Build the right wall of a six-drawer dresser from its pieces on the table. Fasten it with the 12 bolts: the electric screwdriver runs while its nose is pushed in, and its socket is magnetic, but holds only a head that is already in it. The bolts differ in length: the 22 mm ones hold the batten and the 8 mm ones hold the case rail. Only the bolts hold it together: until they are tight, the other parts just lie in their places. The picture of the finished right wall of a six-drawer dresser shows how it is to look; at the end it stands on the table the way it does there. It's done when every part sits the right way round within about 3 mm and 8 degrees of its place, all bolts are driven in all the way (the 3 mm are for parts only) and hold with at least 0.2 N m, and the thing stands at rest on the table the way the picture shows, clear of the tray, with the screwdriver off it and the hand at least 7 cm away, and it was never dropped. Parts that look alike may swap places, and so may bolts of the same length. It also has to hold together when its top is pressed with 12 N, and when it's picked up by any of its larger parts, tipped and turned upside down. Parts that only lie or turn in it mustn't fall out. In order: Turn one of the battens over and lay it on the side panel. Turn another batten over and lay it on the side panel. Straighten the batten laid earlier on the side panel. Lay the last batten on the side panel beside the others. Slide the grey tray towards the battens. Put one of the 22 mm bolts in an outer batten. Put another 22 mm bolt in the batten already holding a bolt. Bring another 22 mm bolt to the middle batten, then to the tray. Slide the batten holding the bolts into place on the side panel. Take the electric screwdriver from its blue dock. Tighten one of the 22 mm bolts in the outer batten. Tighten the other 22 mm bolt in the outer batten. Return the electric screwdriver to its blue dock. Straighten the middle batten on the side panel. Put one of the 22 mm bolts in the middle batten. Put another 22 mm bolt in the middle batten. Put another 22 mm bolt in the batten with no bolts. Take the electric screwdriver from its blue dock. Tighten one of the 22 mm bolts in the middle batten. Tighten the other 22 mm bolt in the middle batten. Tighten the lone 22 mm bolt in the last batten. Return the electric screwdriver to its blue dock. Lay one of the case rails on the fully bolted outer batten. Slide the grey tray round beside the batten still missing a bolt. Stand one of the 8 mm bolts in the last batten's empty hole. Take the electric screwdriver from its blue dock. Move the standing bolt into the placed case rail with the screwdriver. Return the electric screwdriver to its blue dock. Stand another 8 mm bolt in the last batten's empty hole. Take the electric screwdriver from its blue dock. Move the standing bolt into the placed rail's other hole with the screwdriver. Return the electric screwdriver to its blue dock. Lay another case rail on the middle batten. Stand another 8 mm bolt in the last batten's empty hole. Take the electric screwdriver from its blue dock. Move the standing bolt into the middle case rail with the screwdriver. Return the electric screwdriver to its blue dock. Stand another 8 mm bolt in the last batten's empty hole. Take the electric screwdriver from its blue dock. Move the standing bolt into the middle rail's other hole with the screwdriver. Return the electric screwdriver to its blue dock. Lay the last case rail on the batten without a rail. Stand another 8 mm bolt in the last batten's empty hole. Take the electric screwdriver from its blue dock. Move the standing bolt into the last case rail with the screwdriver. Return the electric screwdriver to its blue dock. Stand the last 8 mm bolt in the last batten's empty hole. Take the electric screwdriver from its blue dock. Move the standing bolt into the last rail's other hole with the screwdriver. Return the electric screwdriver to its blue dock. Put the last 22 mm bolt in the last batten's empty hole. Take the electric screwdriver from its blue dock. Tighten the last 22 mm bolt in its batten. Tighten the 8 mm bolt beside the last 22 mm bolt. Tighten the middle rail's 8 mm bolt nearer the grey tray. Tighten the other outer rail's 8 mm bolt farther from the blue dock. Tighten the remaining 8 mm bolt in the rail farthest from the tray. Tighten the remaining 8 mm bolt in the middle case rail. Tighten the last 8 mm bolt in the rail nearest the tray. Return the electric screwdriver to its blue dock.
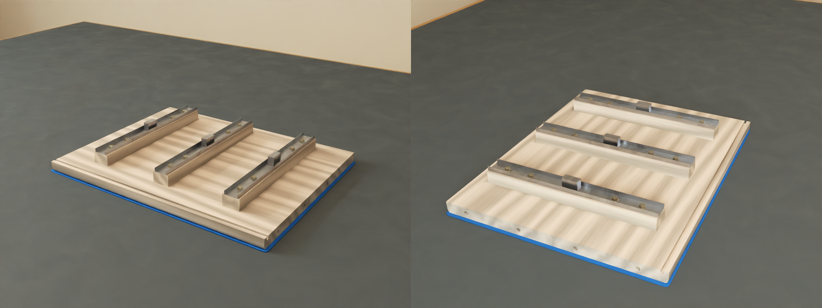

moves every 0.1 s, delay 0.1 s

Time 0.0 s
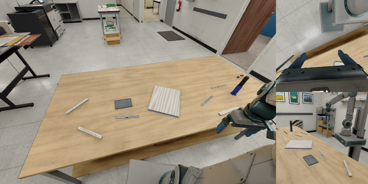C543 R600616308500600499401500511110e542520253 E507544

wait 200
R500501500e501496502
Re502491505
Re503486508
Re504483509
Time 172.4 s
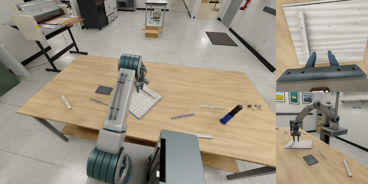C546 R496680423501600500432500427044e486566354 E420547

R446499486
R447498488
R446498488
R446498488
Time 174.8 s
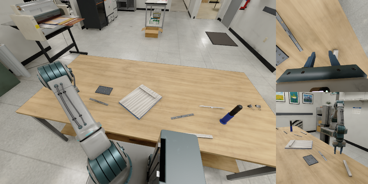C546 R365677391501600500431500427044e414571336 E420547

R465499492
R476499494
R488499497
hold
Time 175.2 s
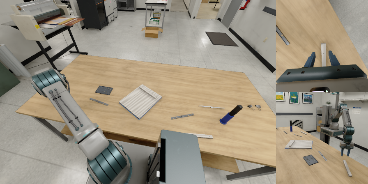C546 R352677388501600500431500427044e408577334 E420547

hold
hold
hold
hold
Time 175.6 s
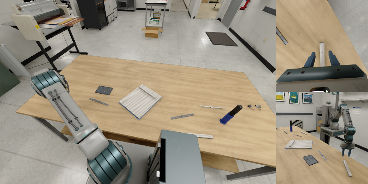C546 R352677388500600500431500427044e408577334 E420547

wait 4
B504500498
R502500503500501500500 B515500492
R506500508500502500500 B531500484
R510501513500503499500 B544499478
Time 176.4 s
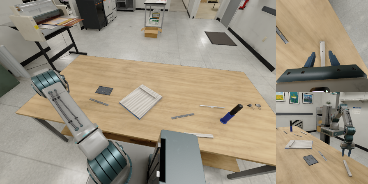C546 R352676389500600500430500428044e408577335 E420547

R511501513 B546499477
R507501508500501500500 B537499481
R500499499 B520500491
R492498490500498500500
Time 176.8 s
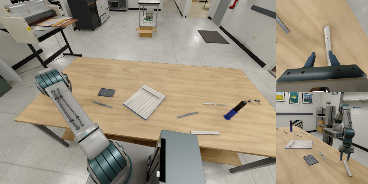C546 R356677392501600500429500430044e412577335 E420547

R488498485500497500500
R489499488501497500500
R494501494
R499500498500500500500
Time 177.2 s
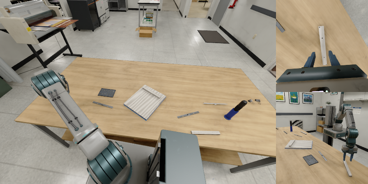C546 R352677388501600500431501427044e408577334 E420547

hold
hold
R500500501
hold
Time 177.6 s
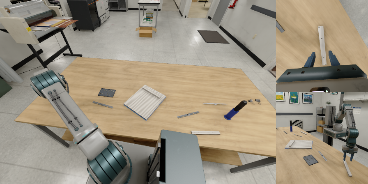C546 R352677388501600500431501428044e408577333 E420547

R500500500
hold
hold
hold
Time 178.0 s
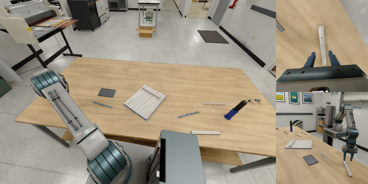C546 R352677388501600500431501428044e408577333 E420547

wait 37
R500500500500500500497
R500503500500500500507
R500508500
R499515500
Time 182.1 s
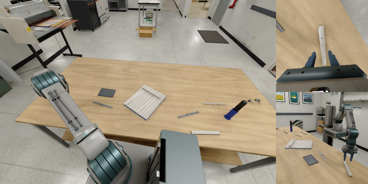C546 R352678388501600500431501428041e408578334 E420547

R498522500500499500500
R497526500
R497527500
R498524499
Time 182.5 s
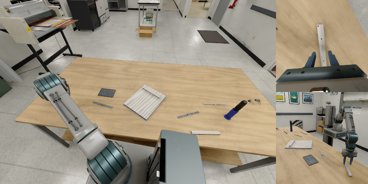C546 R351688388501600500432501427041e406584335 E420547

R500519499
R500512500
R500509500
R500505501
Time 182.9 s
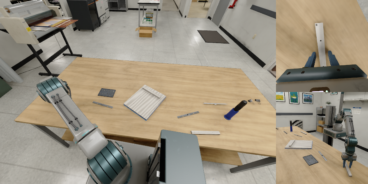C546 R351694388501600500432501427041e405588336 E420547

hold
hold
hold
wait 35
R500500500500499500460
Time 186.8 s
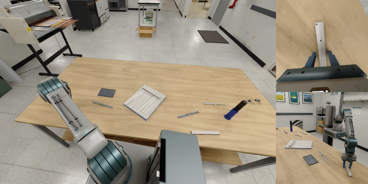C546 R351694388501600500432501427041e405589336 E420547

R500500500500499500460
R500500500500500500478
hold
hold
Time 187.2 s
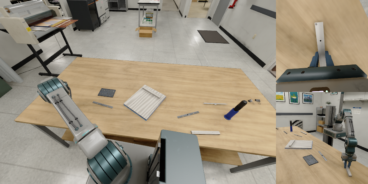C546 R351694388501600500432500427020e405589336 E420547

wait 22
R500498500
R500495500
R500490500
R500483500
R499479498500496500500
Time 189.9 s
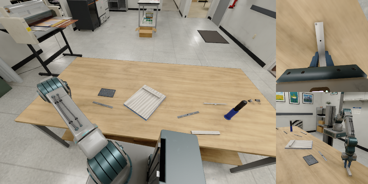C546 R351692388501600500432500427020e405586336 E420547

R499479495500491500500
R498483492500483500500
R498488488499475500500
R497492485499468500500
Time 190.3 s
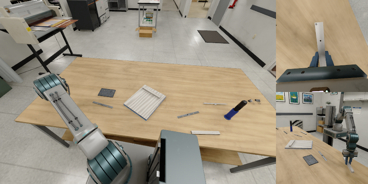C546 R350685386501600500442500419020e406581334 E420547

R497495482500464499500
R496495482500463500500
R496495481500462500500
R497495482500462500500
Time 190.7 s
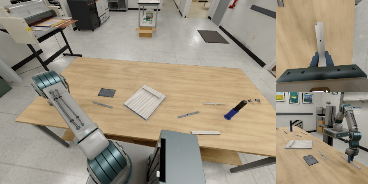C546 R349682378501600500492500400020e409576334 E420547

R498495481500462500500
R498495482500463500500
R498495483500463500500
R497496482500462500500
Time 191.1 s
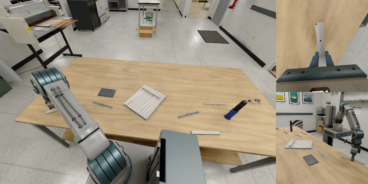C546 R348680372501600500538500408020e411572333 E420547

R496495482500462500500
R496495482500462500500
R497496482499462500500
R498499483499465500500
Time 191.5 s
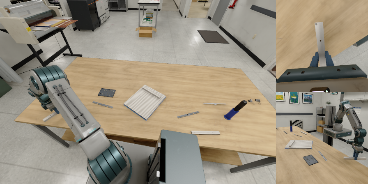C546 R347678363500600500584500446020e413569334 E420547

R499503486500470500500
R499508489500477500500
R499515492500485500500
R499517495500492500500
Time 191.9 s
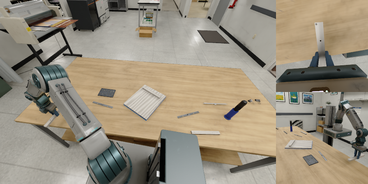C546 R346680358500600500598500482020e413571335 E420547

R499515498
R500510499500499500500
R500505500
hold
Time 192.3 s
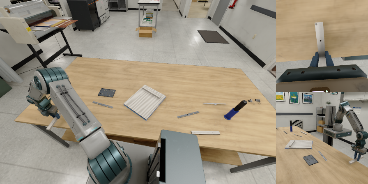C546 R346686357500600500599500487020e412573335 E420547

hold
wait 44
R500501500
R500503500
R500505499
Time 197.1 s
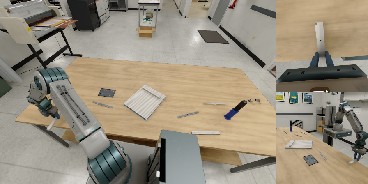C546 R346686357500600500599500487020e412574336 E420547

R501509499
R501512499
R500514499
R499512499501500500500
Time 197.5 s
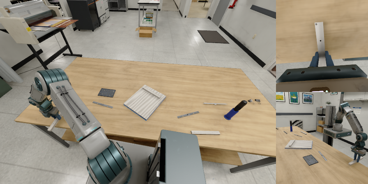C546 R346689357500600500599500487020e411575336 E420547

R499509499
R499505499
R500503500
hold
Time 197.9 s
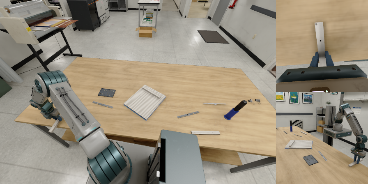C546 R346693357500600501599500487020e410578336 E420547

hold
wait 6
R500500499
R500502499
R500503500
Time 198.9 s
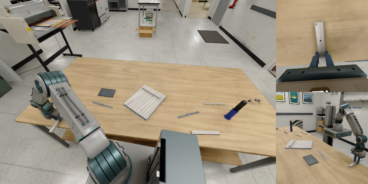C546 R346693357500600501599500487020e409578336 E420547

hold
R500502501
R500502500
R500503500
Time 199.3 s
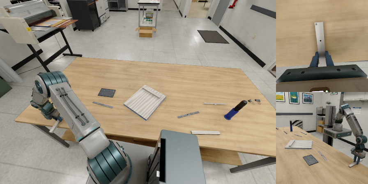C546 R346694357500600501599500487020e409578336 E420547

R500500500
hold
hold
hold
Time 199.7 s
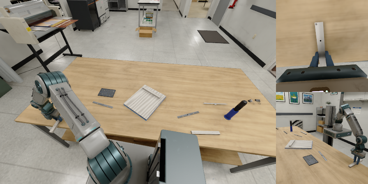C546 R346694357500600501599500487020e409578336 E420547

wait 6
R500500500500500500519
hold
hold
hold
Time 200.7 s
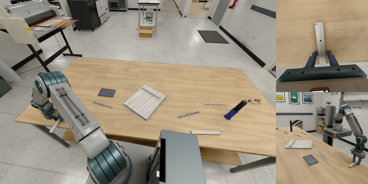C546 R346694357500600501599500487039e409578336 E420547

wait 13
R500497499
R500493499
R500486499
R500482499502500500500
